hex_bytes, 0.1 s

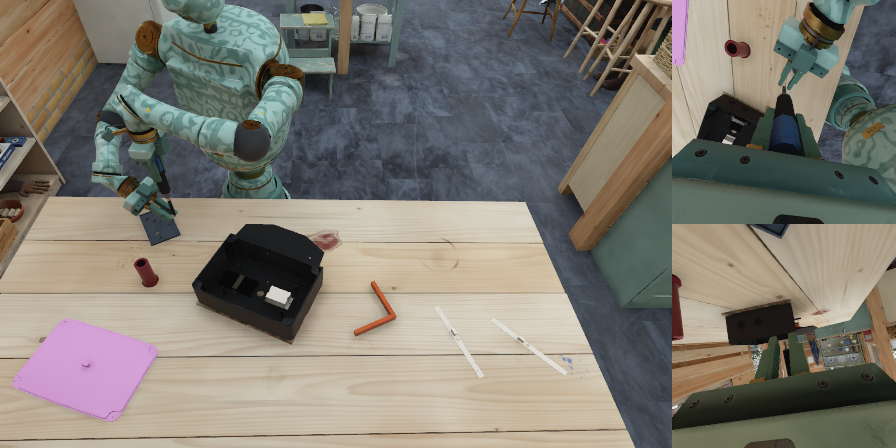R -458 950 836, 81 52 -27, 31 0 95, 14. L -445 779 833, 0 100 -1, 7 1 100, 27. Base. Camera 1083, 3 76 65, 100 -4 0

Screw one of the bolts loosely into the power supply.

7FD8057FE800800800E1D800800800800800800FEF800800800
